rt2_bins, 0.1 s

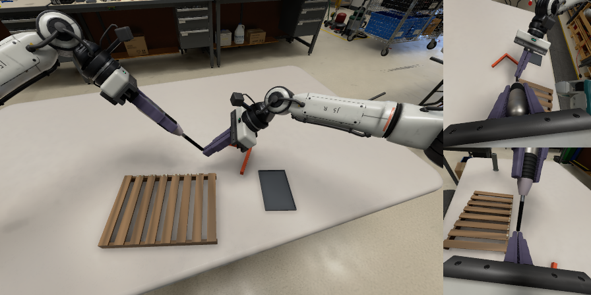R 516 53 115, 0 70 -71, 100 0 0, 2. L 515 150 226, 1 -59 -81, -86 -42 30, 36. Base. Head 1 48. Camera 149 2 541, 67 2 -74, 2 -100 0

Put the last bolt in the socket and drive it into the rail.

0 128 128 128 128 128 128 206 128 128 128 128 128 128 203 128 128 128 128 128
